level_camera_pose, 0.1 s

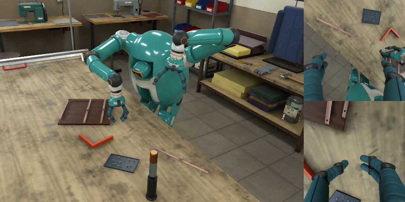R -149 805 1297, 5 100 2, 92 -5 39, 28, tips 0 -23 146, 12 22 147, -12 22 147. L 112 552 1211, -13 99 -1, -97 -12 23, 126, tips 0 75 145, 12 -74 147, -12 -74 147. Base. Camera 890, 2 47 88, 100 -5 0
R463701574505600502592495539028t500500500i500500500m500500500 L528638553487599499403488523126t500500500i500500500m500500500 B500500500

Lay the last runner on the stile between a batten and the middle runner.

Rt500501500 L533641543483598497402483504126
